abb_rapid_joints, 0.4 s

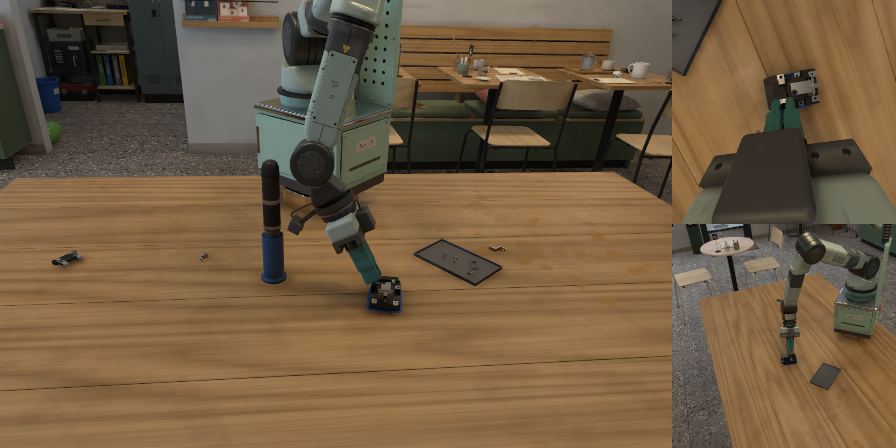R joints -59 58 -20 117 -79 -44 8, 257 340 43, -19 46 -87, 85 53 9, 7. Camera 868 742 508, -70 -55 -45, -63 77 3
MoveAbsJ [-58.7,58.3,-19.7,117.0,-78.8,-43.6,8.0], vmax, fine, tool0;
g_MoveTo 7.0;

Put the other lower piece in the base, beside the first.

MoveAbsJ [-58.6,58.5,-19.7,116.9,-78.6,-43.6,7.7], vmax, fine, tool0;
g_MoveTo 0.2;
